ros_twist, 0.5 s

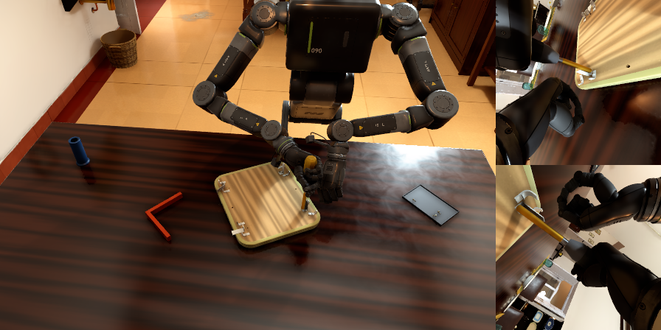R 575 -58 172, 99 1 -10, -2 99 -11, 0, tips 14 58 117, 21 48 123, 5 40 118, -10 39 73, -22 37 70. L 487 28 45, 17 30 -94, -87 50 0, 0, tips 18 -40 106, 19 -51 108, 6 -43 68, -10 -42 61, -21 -40 55. Base. Camera 1302 -142 943, -73 -8 -68, -11 99 -1

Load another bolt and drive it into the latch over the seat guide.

right_twist: {linear: {x: 0.001, y: 0.000, z: 0.013}, angular: {x: 0.00, y: 0.00, z: 0.00}}
right_gripper: {position: 0.000}
right_thumb: {thumb_x: 0.000, thumb_y: 0.000, thumb_z: 0.000}
right_index: {index_x: 0.000, index_y: 0.000, index_z: 0.000}
right_middle: {middle_x: 0.000, middle_y: 0.000, middle_z: 0.000}
right_ring: {ring_x: 0.000, ring_y: 0.000, ring_z: 0.000}
right_little: {little_x: 0.000, little_y: 0.000, little_z: 0.000}
left_twist: {linear: {x: 0.000, y: 0.000, z: 0.000}, angular: {x: 0.00, y: 0.00, z: 0.00}}
left_gripper: {position: 0.000}
left_thumb: {thumb_x: 0.000, thumb_y: 0.000, thumb_z: 0.000}
left_index: {index_x: 0.000, index_y: 0.000, index_z: 0.000}
left_middle: {middle_x: 0.000, middle_y: 0.000, middle_z: 0.000}
left_ring: {ring_x: 0.000, ring_y: 0.000, ring_z: 0.000}
left_little: {little_x: 0.000, little_y: 0.000, little_z: 0.000}
cmd_vel: {linear: {x: 0.000, y: 0.000}, angular: {z: 0.000}}
